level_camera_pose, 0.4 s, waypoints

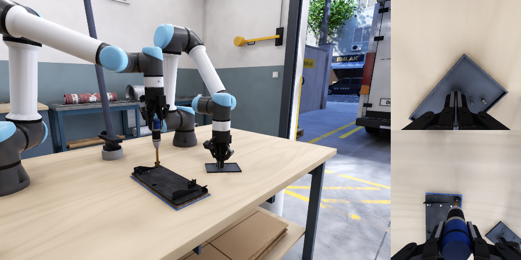R -162 175 896, 0 100 1, 71 -1 70, 35. L 107 349 908, 0 100 0, -69 0 72, 2. Camera 379, 0 22 98, 100 0 0
R459544474500600501571499570035 L527587477500600500431500572002

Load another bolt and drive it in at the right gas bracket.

R465526468500600502560499580026 L515575467460592492452487587000
